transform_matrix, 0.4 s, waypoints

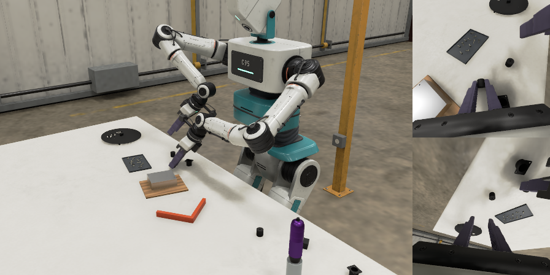R 348 -255 116, 35 -54 -77, 84 54 1, 39. L 414 -130 20, 31 -49 -81, -84 -55 1, 21. Base. Camera 1081 1237 751, -48 -79 -38, -85 52 -2
right matrix: -0.409 0.841 0.355 0.348 0.649 0.541 -0.535 -0.255 -0.642 0.011 -0.767 0.116; gripper: 0.039
left matrix: 0.451 -0.836 0.312 0.414 -0.678 -0.548 -0.489 -0.130 0.580 0.010 -0.814 0.020; gripper: 0.021
base: 0.000 0.000 0.000

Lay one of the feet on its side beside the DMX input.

right matrix: -0.409 0.841 0.354 0.348 0.648 0.541 -0.536 -0.255 -0.642 0.010 -0.767 0.116
left matrix: 0.453 -0.835 0.311 0.415 -0.678 -0.549 -0.489 -0.129 0.579 0.011 -0.815 0.019; gripper: 0.035
